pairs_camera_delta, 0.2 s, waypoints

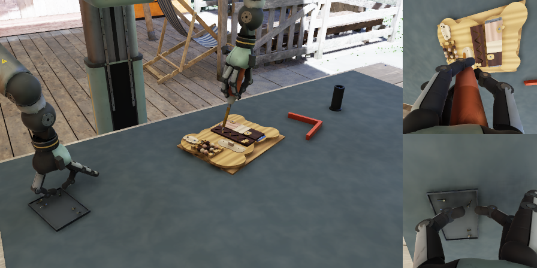R -387 156 988, 2 86 51, 66 -40 64, 16, tips 0 -18 129, 23 100 131, 0 16 131, -23 103 129. L 107 -132 1148, -16 91 39, 83 -9 54, 27, tips 0 15 144, 23 0 146, 0 -30 147, -23 -1 145. Base. Camera 644, 0 -87 -50

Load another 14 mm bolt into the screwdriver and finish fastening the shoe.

R: position x=+1 y=+0 z=-1 rotation rx=-0.1 ry=+0.2 rz=+0.0 grip=+1 thumb thumb_x=+0 thumb_y=+0 thumb_z=+0 index index_x=+0 index_y=+3 index_z=-3 middle middle_x=+0 middle_y=+0 middle_z=+0 ring ring_x=+0 ring_y=+0 ring_z=+0 | L: position x=+4 y=+25 z=+17 rotation rx=+0.2 ry=+0.2 rz=-0.4 grip=-15 thumb thumb_x=+0 thumb_y=-17 thumb_z=-8 index index_x=+0 index_y=+0 index_z=+0 middle middle_x=+0 middle_y=+27 middle_z=-9 ring ring_x=+0 ring_y=+0 ring_z=+0 | base forward=+0 left=+0 turn_left=+0.0
